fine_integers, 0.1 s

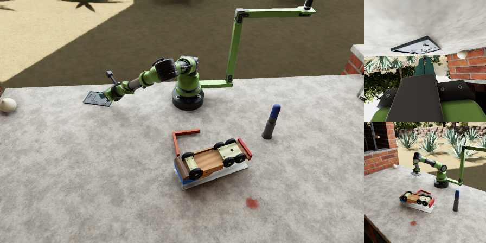R -11 -439 811, -46 -70 -54, 83 -55 0, 6. Camera 1060 -115 1685, -70 6 -71, 7 100 1
-1074,-43950,81136,21310,11437,-11580,619

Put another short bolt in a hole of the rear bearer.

2807,-43883,83896,22058,11520,-10527,17
